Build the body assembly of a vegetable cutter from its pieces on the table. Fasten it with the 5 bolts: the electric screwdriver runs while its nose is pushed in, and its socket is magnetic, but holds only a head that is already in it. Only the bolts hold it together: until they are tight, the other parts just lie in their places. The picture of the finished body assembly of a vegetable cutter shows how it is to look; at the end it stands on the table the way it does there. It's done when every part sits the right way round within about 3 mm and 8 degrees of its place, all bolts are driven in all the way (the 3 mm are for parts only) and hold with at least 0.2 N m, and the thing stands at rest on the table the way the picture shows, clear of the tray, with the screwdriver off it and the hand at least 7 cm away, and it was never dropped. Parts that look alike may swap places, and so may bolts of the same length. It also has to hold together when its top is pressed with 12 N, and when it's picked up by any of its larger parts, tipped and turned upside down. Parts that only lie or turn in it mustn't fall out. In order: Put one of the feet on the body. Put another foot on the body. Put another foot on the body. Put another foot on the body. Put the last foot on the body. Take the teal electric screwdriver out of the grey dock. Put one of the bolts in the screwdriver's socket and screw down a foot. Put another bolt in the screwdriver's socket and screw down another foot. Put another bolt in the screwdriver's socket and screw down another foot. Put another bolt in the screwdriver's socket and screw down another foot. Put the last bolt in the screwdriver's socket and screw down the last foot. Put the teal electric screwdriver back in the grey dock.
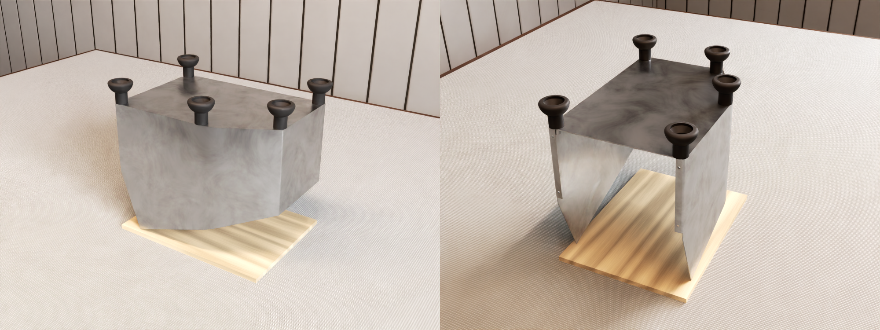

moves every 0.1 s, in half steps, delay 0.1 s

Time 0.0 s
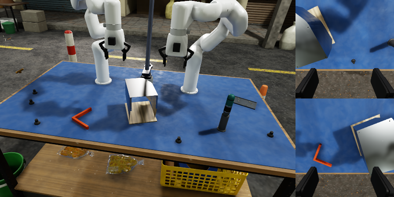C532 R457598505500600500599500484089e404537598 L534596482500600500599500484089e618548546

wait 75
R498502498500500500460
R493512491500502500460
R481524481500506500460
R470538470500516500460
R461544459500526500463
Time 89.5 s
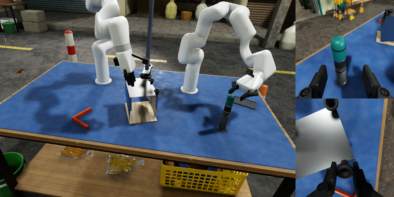C532 R481613468520598496484500401029e436540571 L617628467423534447443499582063e596539545

R501532484504500524500 L454500466
R501532492503500514500 L466498477
R498522496 L477500484
R500518500 L483498489
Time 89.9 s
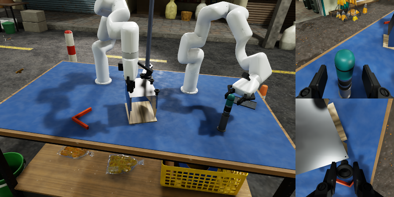C532 R480619464501600500484500401029e447546565 L609629459424534445441500581063e594539546

R500510500 L490500493
R500508500 L494500496
R500506500 L494500498
L496500498
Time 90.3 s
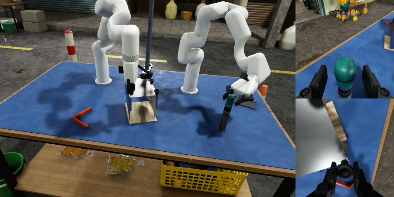C532 R480622464501600500484500401029e448547565 L606629457424534445441500581063e593539546

R500502500 L496498498
hold
hold
hold
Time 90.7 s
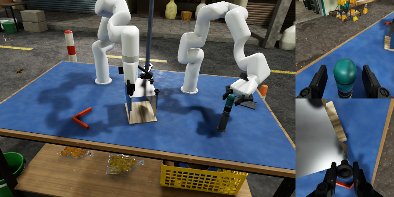C532 R480623464501600500484500401029e448547565 L605628457424534445441500581063e593539546

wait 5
R500502500
R500504500
R500506500
R500506500
hold
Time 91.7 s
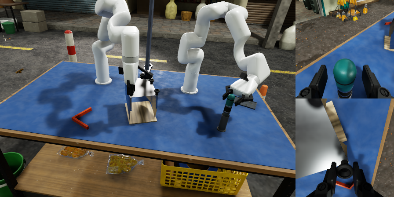C532 R480624464501600500484500401029e448547565 L605628457424534445441500581063e593539546

R500504498
hold
R500504500
hold
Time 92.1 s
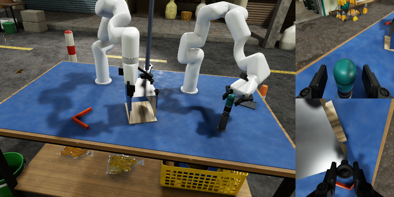C532 R480625464501600500484500401029e448547565 L605628457424534445441500581063e593539546

hold
hold
R500500500
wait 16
R500500500500500500517
hold
hold
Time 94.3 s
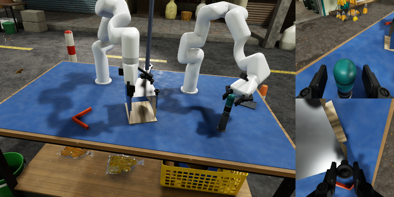C532 R480625464501600500484500401029e448547565 L605628457424534445441500581063e593539546

hold
hold
hold
L500500500500500500460
